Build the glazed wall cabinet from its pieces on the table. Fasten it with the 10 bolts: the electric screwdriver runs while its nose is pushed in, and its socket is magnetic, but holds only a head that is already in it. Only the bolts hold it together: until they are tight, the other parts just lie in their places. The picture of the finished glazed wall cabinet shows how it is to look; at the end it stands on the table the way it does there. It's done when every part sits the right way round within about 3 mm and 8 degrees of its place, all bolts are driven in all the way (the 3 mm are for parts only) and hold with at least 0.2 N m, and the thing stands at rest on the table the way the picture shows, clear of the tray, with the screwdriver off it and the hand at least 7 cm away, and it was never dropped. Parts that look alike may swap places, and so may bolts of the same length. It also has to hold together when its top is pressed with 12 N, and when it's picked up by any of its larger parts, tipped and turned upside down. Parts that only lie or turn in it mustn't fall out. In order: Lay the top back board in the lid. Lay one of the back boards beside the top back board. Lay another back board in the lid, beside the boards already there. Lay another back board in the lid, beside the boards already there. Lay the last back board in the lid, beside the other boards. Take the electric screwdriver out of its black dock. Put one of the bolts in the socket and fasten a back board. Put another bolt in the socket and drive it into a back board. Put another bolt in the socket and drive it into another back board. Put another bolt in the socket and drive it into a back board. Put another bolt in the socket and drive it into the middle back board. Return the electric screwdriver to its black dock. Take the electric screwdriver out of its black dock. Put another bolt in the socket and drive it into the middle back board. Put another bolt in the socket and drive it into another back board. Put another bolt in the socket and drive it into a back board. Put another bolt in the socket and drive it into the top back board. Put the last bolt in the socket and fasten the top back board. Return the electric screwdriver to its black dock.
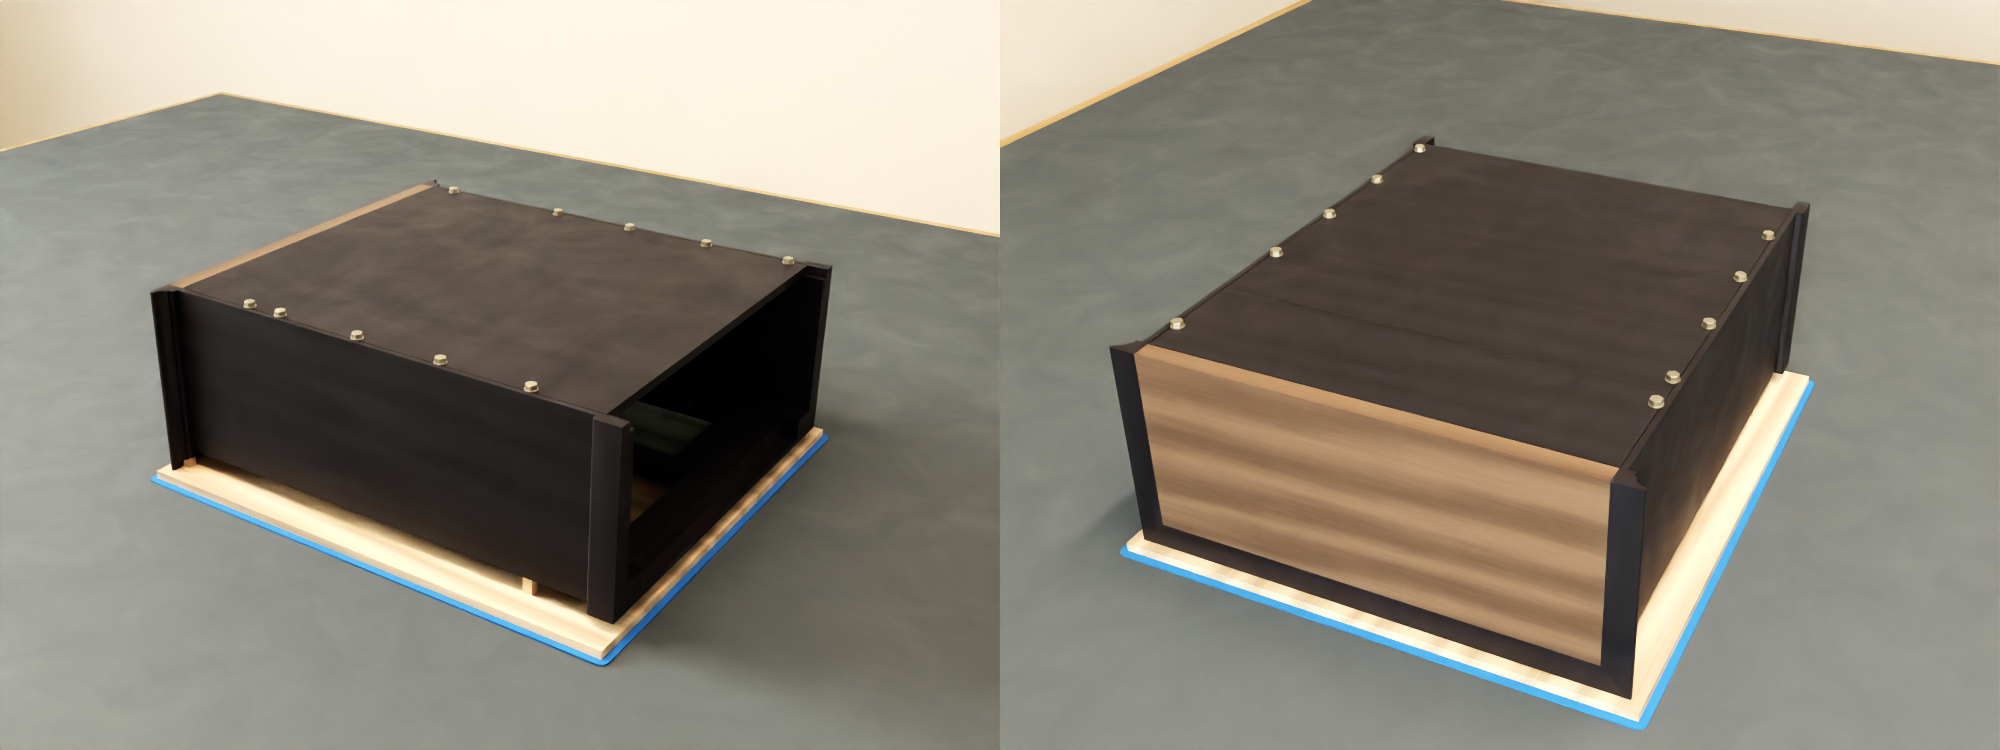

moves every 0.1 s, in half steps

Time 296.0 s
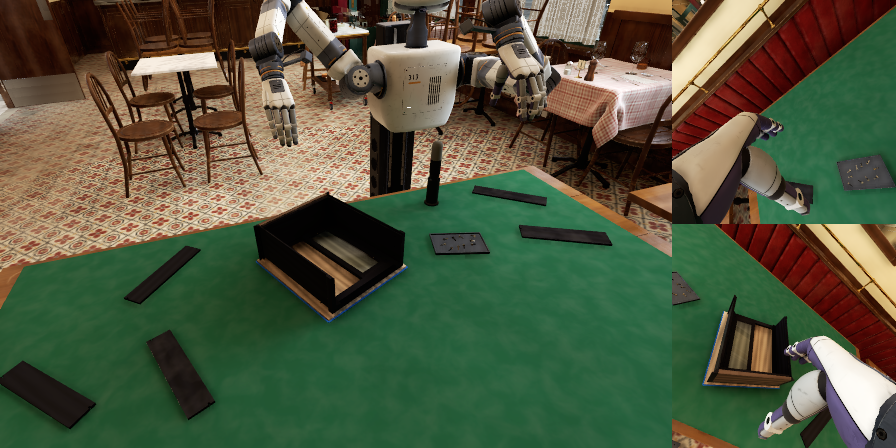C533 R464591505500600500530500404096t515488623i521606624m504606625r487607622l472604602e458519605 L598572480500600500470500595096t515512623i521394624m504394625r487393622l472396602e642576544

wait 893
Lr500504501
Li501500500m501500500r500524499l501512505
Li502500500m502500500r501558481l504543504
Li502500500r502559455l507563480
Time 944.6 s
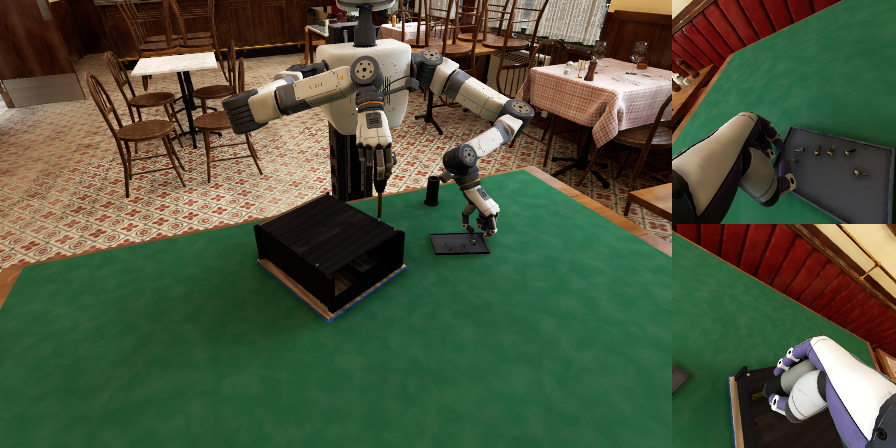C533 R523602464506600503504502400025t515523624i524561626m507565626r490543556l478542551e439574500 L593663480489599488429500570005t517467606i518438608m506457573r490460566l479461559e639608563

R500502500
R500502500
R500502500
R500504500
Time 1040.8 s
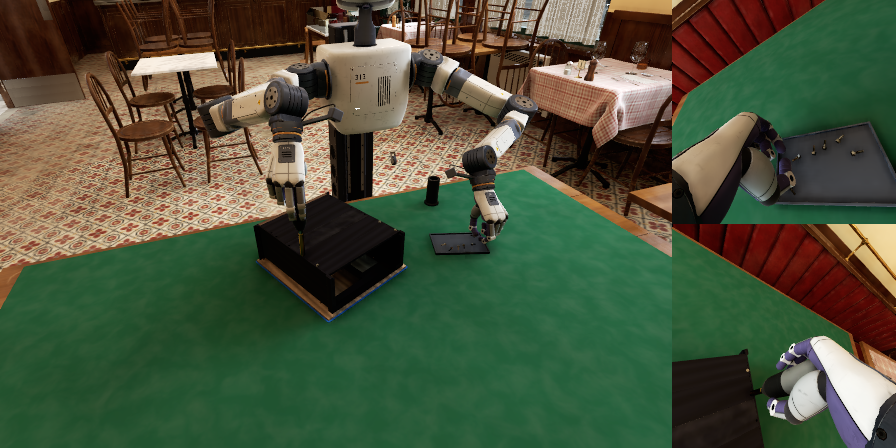C533 R475606431500600505500505400041t515517624i524573626m506573625r490540566l479539559e419580511 L593663476486599495467500594001t518465606i518441608m506457574r490460566l479461560e643606567

hold
Re533588487
hold
R496506499500500500500
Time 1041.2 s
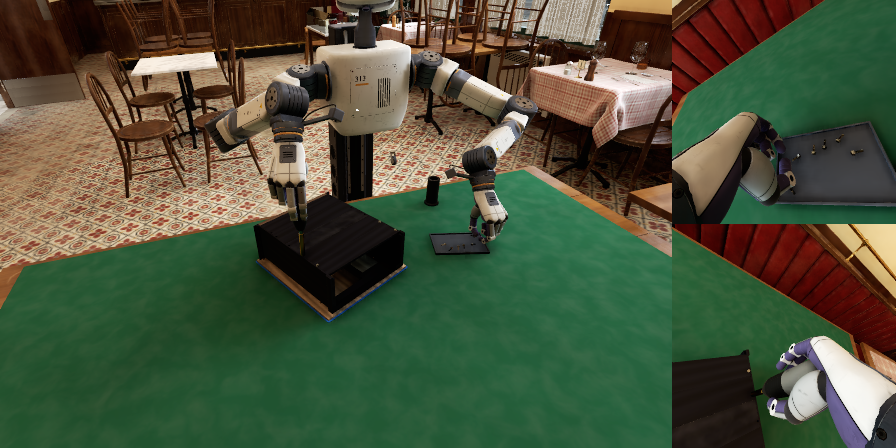C533 R476606431500600505500505400041t515517624i524573626m506573625r490540566l479539559e423589509 L593663476486599495467500594001t518465606i518441608m506457574r490460566l479461560e643606567

hold
R498502501i499494500m500495500
hold
R500502500i500494500m500495500
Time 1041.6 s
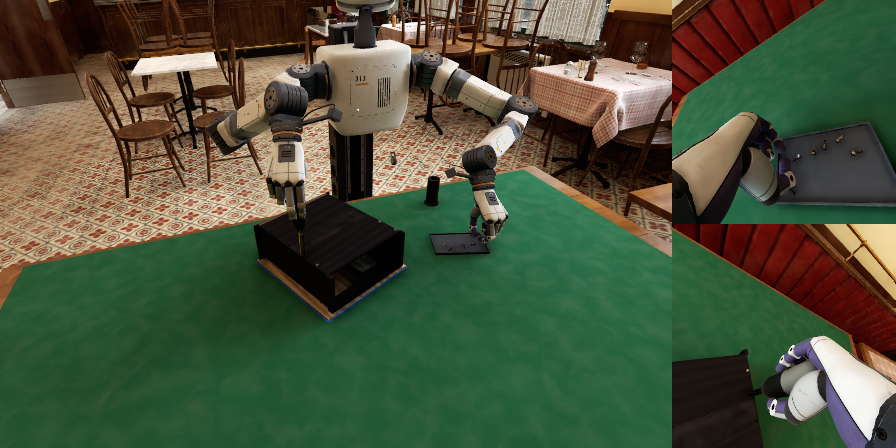C533 R475606432500600504500504400036t515517624i523568626m506569625r490540566l479539559e423591509 L593663476486599495467500594001t518465606i518441608m506457574r490460566l479461560e643606567

R501502498i500494500m500495500
Ri500494500m500495500
Ri500494500m500495500
Rt500506499i500497499m500498499
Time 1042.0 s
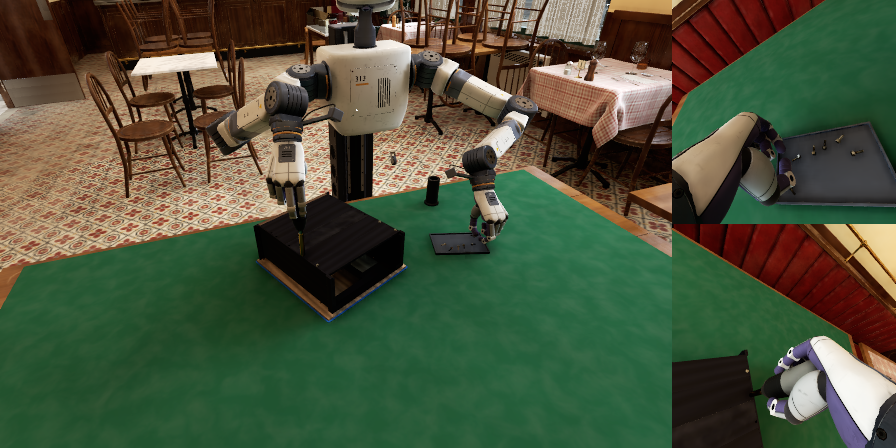C533 R475605431500600504500504400032t515518624i524564626m506565626r490540566l479539559e424591509 L593663476486599495467500594001t518465606i518441608m506457574r490460566l479461560e643606567

Rt501516497i499493497m500495497r500501498l500501498
Rt502524495i498489496m500491496r500500497l501500497
Rt502522495i498488496m500489496r500500497l501500497
Rt502522494i498486495m500487495r500500497l501501497
